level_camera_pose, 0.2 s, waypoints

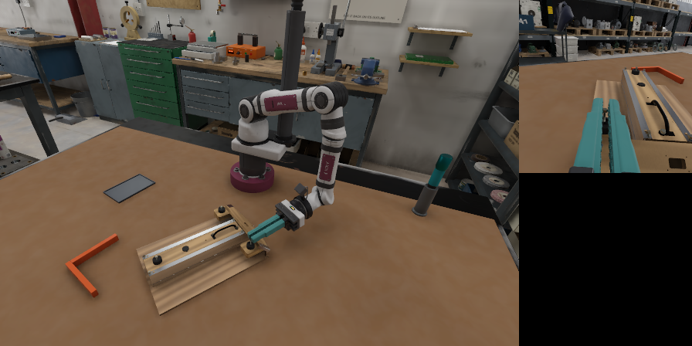R 6 513 480, -82 15 -55, -56 1 83, 6. Camera 599, 2 55 83, 100 -4 0
R502628370418515445444501583006

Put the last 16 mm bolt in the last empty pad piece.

R501629370418515445444501583004
